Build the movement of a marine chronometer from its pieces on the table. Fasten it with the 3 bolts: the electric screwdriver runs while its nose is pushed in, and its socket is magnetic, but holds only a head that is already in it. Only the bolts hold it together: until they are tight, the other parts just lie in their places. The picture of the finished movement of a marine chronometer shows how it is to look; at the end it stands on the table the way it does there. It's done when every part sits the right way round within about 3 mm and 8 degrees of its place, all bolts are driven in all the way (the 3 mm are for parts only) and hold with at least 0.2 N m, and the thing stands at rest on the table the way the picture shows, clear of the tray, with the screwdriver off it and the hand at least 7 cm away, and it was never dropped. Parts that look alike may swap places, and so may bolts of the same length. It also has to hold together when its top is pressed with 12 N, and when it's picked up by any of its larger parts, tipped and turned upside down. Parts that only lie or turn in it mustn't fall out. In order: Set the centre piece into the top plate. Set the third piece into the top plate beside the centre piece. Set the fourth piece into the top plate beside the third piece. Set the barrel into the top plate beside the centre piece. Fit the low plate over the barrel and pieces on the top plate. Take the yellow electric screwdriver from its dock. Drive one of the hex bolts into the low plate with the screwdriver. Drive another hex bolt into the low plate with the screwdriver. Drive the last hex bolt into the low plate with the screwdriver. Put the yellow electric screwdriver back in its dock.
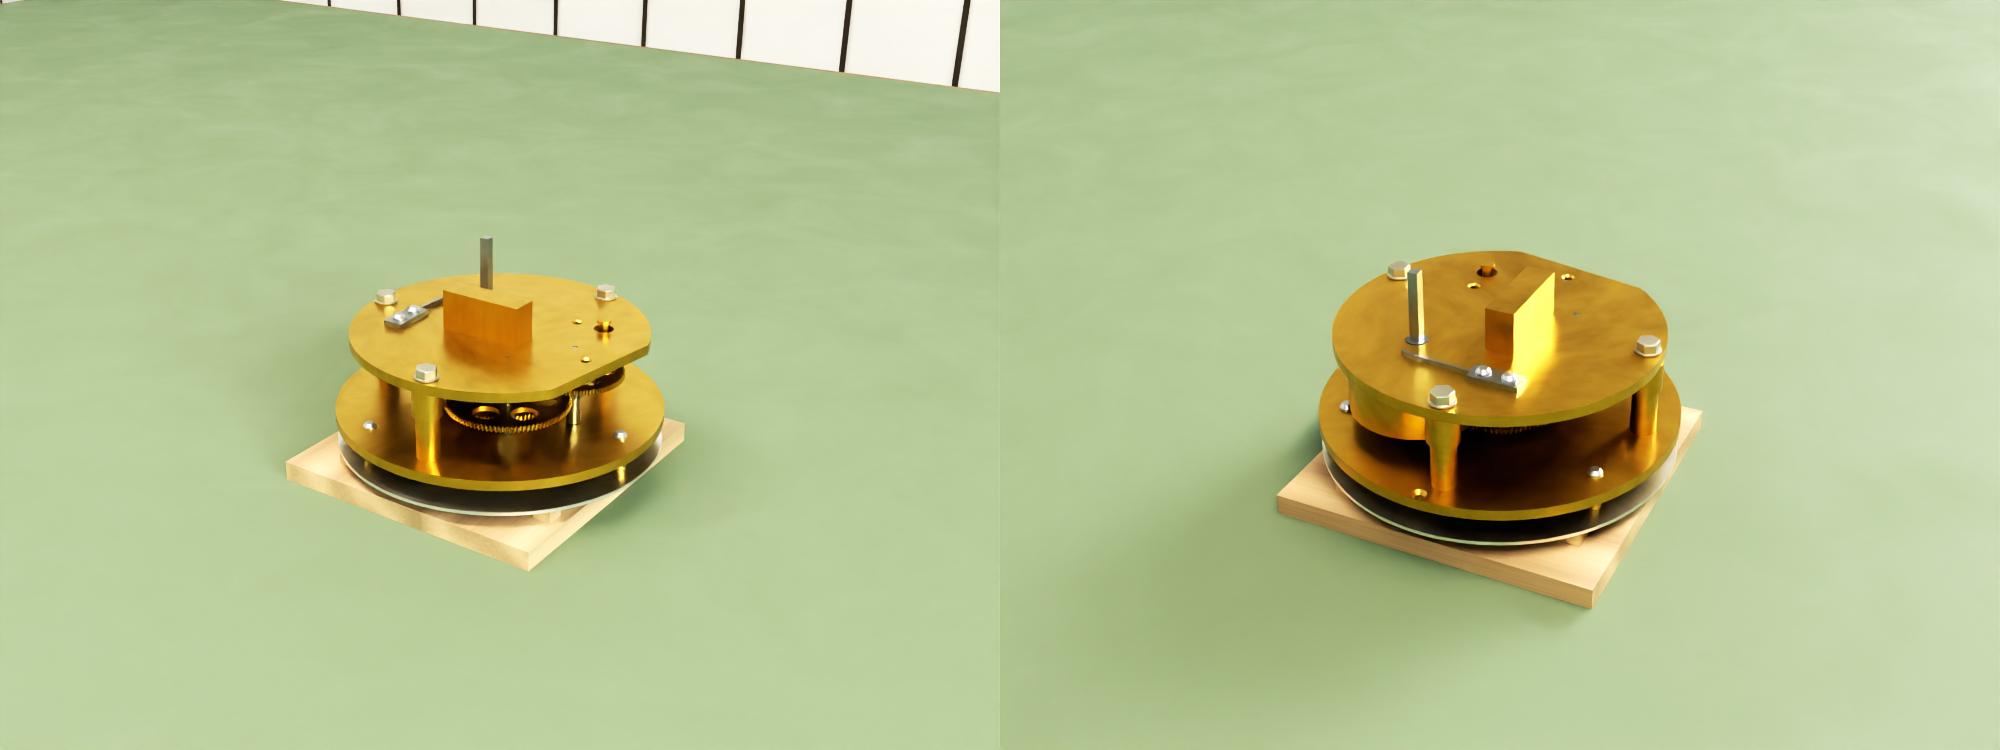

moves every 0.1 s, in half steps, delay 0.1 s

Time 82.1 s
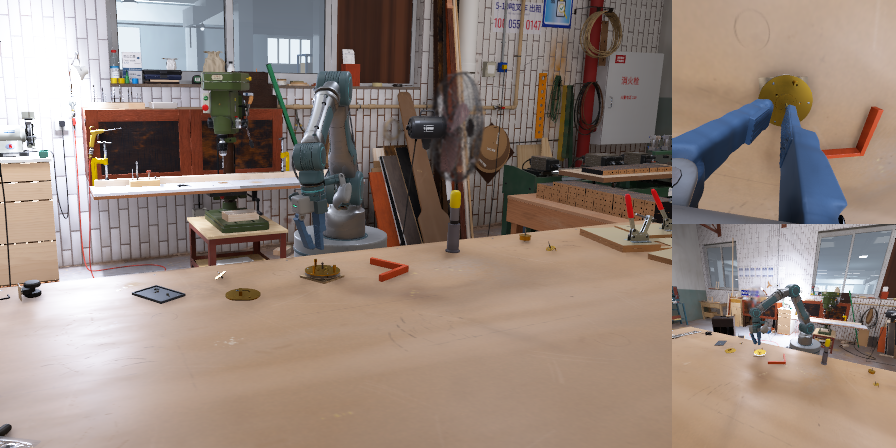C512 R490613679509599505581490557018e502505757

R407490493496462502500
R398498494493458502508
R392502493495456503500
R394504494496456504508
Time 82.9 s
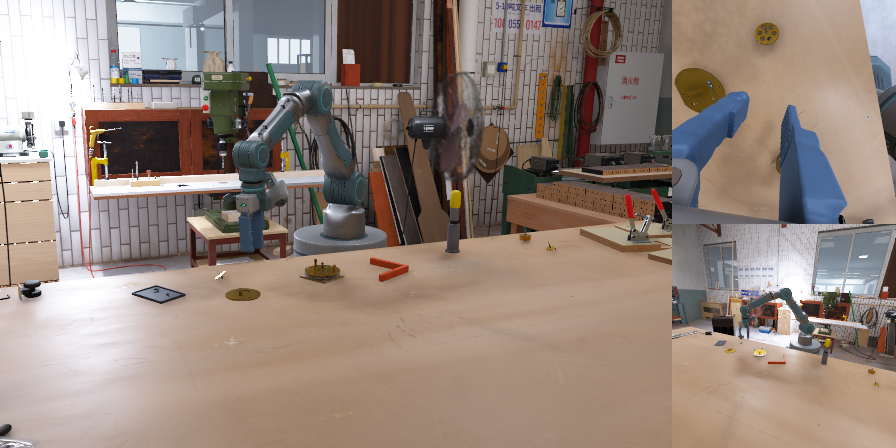C512 R447613675504600502533496594044e485512753

R398524496497458505500
R411528496497464505500
R433528496497472505500
R453530496496480504505
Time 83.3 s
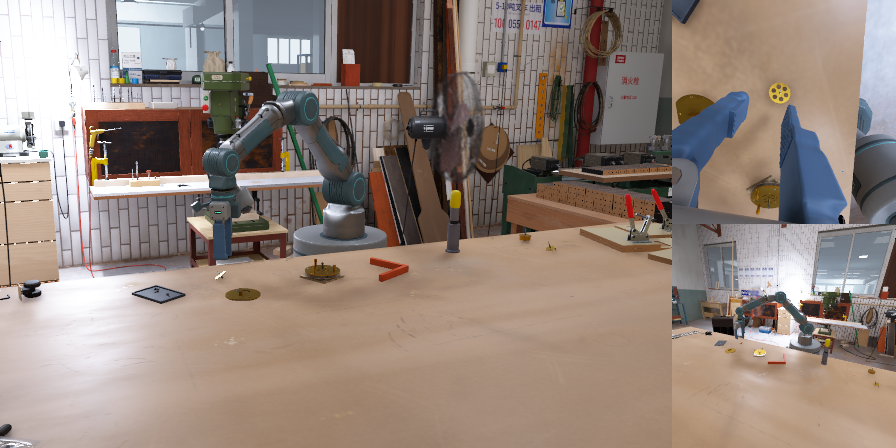C512 R426619674501600502504498600044e474520748

R474524497498486502500
R488516498
R498508500500498502497
hold
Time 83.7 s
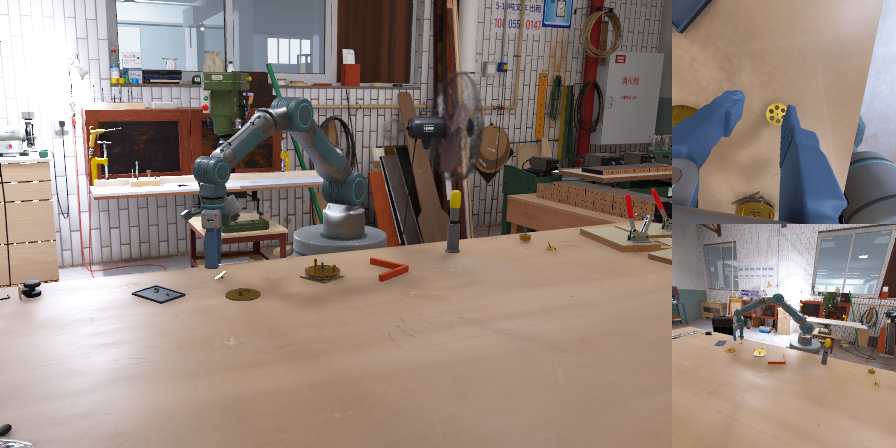C512 R421625673500600501496499600049e470524746

hold
hold
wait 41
R500496502
R500494502498502500500
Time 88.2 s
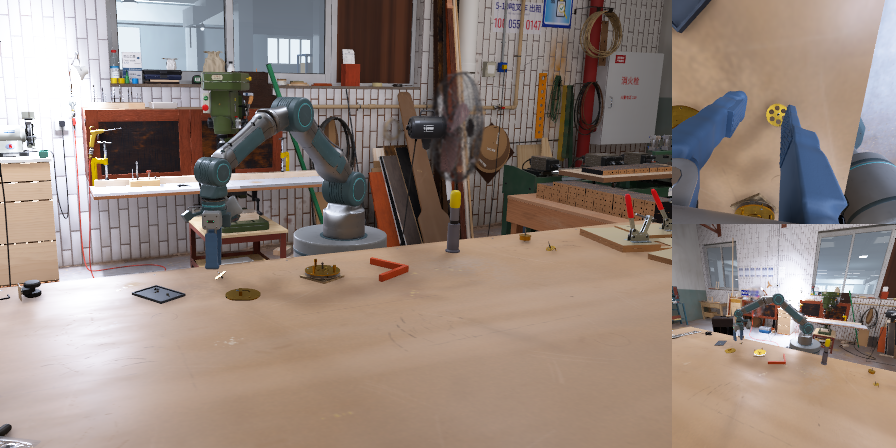C512 R421625673499600501496499600046e470524746

R502494502
R502494502498502500500
R502498502
R502500502
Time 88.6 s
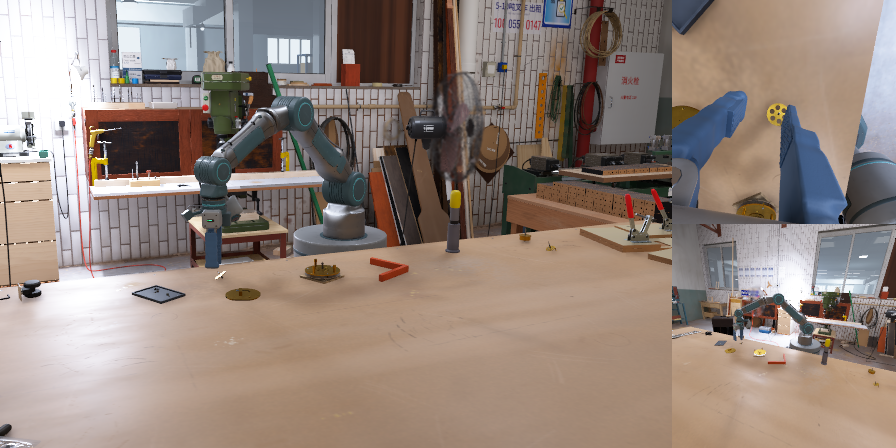C512 R421624673499600500497500600046e470524746

R502500500
hold
hold
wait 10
R500504504
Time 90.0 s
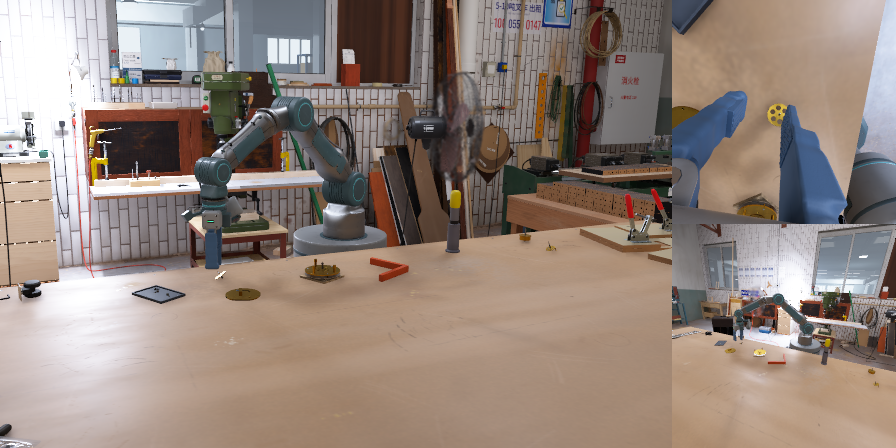C512 R421625673500600500497500600046e470524746

R500510504
R502518502
R502520500
R502516498500496500500
